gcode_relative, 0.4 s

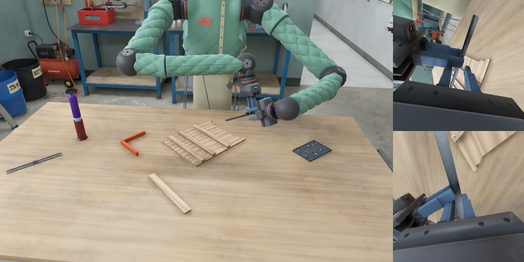R 635 216 157, 30 24 -93, -86 -35 -36, 18. L 661 205 153, -66 -56 -50, 38 32 -87, 28. Base. Camera 1798 81 760, -85 -9 -53, -10 99 0

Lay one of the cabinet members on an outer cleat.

T1 G91 G1 X0.0 Y0.0 Z0.0 A0.0 B0.0 C0.0 S0.9
T2 G91 G1 X4.4 Y-0.6 Z1.0 A0.0 B0.0 C0.0 S28.2
